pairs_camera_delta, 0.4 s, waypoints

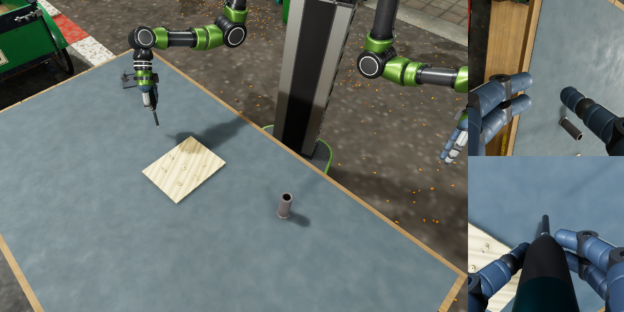R -307 -196 1225, 0 62 78, 0 -78 62, 19, tips 0 -19 145, 12 16 145, -12 18 146. L 613 4 937, -31 88 37, -50 18 -85, 26, tips 0 22 146, 12 -21 147, -12 -21 147. Base. Camera 992, 0 -63 -78

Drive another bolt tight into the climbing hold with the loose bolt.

R: position x=+92 y=+102 z=-82 rotation rx=-0.5 ry=-1.6 rz=-2.0 grip=-15 thumb thumb_x=+0 thumb_y=+21 thumb_z=-9 index index_x=+0 index_y=-15 index_z=-6 middle middle_x=+0 middle_y=-18 middle_z=-7 | L: position x=+0 y=+0 z=+0 rotation rx=+0.0 ry=-0.1 rz=+0.1 grip=+1 thumb thumb_x=+0 thumb_y=+0 thumb_z=+0 index index_x=+0 index_y=+1 index_z=+0 middle middle_x=+0 middle_y=+0 middle_z=+0 | base forward=+0 left=+0 turn_left=+0.0
